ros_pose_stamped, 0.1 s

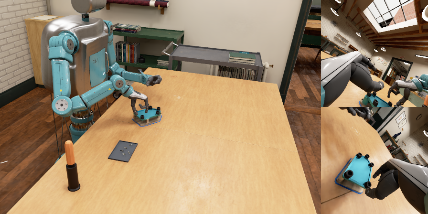R 461 -163 82, 14 -1 -99, 80 59 11, 24, tips 15 20 124, 15 74 125, 6 43 74. L 451 70 155, 0 -100 0, -91 0 -42, 25, tips 15 -19 124, 15 -74 125, 6 -43 74. Base. Camera 869 -1420 783, -21 87 -45, 97 26 4
right_pose: {position: {x: 0.4615, y: -0.1634, z: 0.0819}, orientation: {x: 0.453, y: 0.889, z: 0.028, w: 0.065}}
right_gripper: {position: 0.0237}
right_thumb: {thumb_x: 0.0150, thumb_y: 0.0200, thumb_z: 0.1239}
right_index: {index_x: 0.0151, index_y: 0.0740, index_z: 0.1253}
right_middle: {middle_x: 0.0060, middle_y: 0.0432, middle_z: 0.0736}
left_pose: {position: {x: 0.4506, y: 0.0704, z: 0.1551}, orientation: {x: 0.380, y: -0.596, z: 0.598, w: 0.378}}
left_gripper: {position: 0.0247}
left_thumb: {thumb_x: 0.0153, thumb_y: -0.0191, thumb_z: 0.1242}
left_index: {index_x: 0.0149, index_y: -0.0742, index_z: 0.1249}
left_middle: {middle_x: 0.0059, middle_y: -0.0433, middle_z: 0.0740}
base: {forward: 0.0000, left: 0.0000, turn_left: 0.000}

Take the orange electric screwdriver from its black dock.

right_pose: {position: {x: 0.4584, y: -0.1634, z: 0.1109}, orientation: {x: 0.454, y: 0.888, z: 0.039, w: 0.058}}
right_gripper: {position: 0.0243}
right_thumb: {thumb_x: 0.0152, thumb_y: 0.0192, thumb_z: 0.1239}
right_index: {index_x: 0.0150, index_y: 0.0743, index_z: 0.1253}
right_middle: {middle_x: 0.0065, middle_y: 0.0438, middle_z: 0.0746}
left_gripper: {position: 0.0246}
left_thumb: {thumb_x: 0.0154, thumb_y: -0.0185, thumb_z: 0.1242}
left_index: {index_x: 0.0149, index_y: -0.0740, index_z: 0.1249}
left_middle: {middle_x: 0.0060, middle_y: -0.0435, middle_z: 0.0736}
